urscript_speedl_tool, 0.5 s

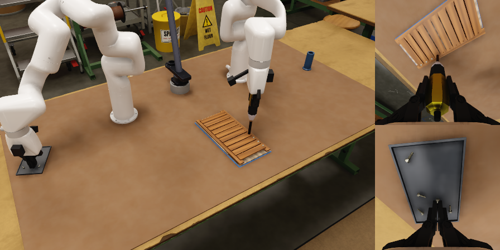R -599 872 848, 0 100 0, 100 0 1, 2. L 251 699 1007, 1 100 1, -2 -1 100, 33. Camera 900, 0 64 77, 100 1 0

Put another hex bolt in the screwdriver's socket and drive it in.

speedl(in_tool([0.001, -0.001, -0.046, 0.00, 0.00, 0.00]), a=5) # right
rq_move(255) # right
speedl(in_tool([-0.001, 0.003, -0.016, 0.00, 0.00, 0.00]), a=5) # left
rq_move(255) # left
